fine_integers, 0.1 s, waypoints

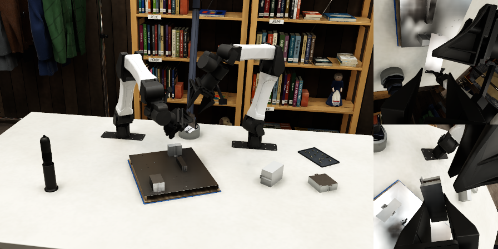R 266 28 183, -42 70 -57, 22 69 69, 30. L 243 49 229, 1 -60 -80, 41 -73 55, 49. Camera 1689 208 791, -91 -12 -40, -14 99 2
26573,2844,18275,-447,-24248,-10732,2995,24347,4923,22907,24483,5368,-1601,4935

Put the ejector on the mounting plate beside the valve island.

26612,2774,18358,-403,-24289,-10782,1969,24375,4725,22307,24469,5484,-1630,4936
